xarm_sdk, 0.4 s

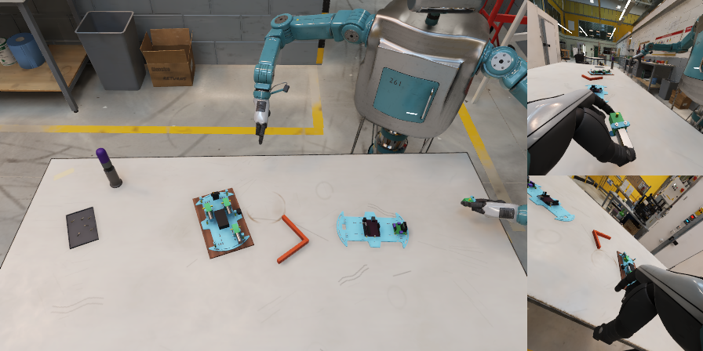R 446 -424 128, 1 0 -100, 95 31 1, 50, tips 15 3 124, 15 91 125, 6 43 74. L 350 355 85, -53 -55 -64, -65 76 -11, 44, tips 15 -6 124, 15 -86 126, 7 -45 63. Base. Camera 1360 106 1148, -55 -32 -77, -49 87 -1
right.set_servo_cartesian([445.6, -424.0, 128.3, 179.2, 0.2, 108.3])
right.set_gripper_position(438)
right.move_thumb(14.9, 2.7, 124.3)
right.move_index(14.8, 91.2, 125.4)
right.move_middle(6.5, 43.2, 74.1)
left.set_servo_cartesian([349.9, 354.7, 85.3, -169.8, -49.5, -147.3])
left.set_gripper_position(389)
left.move_thumb(15.1, -6.4, 124.5)
left.move_index(14.8, -85.8, 125.5)
left.move_middle(6.6, -44.9, 62.9)
base.move(0.0, 0.0, 0.0)

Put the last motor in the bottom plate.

right.set_servo_cartesian([445.6, -424.0, 128.2, 179.2, 0.2, 108.3])
right.set_gripper_position(445)
right.move_thumb(15.0, 2.3, 124.3)
right.move_index(14.7, 91.1, 125.4)
right.move_middle(6.5, 43.2, 74.2)
left.set_servo_cartesian([349.6, 354.0, 97.9, -169.6, -49.8, -147.5])
left.set_gripper_position(257)
left.move_thumb(16.0, -22.4, 123.9)
left.move_index(16.5, -69.9, 124.8)
left.move_middle(6.6, -44.4, 63.1)
base.move(0.0, -0.2, 0.0)
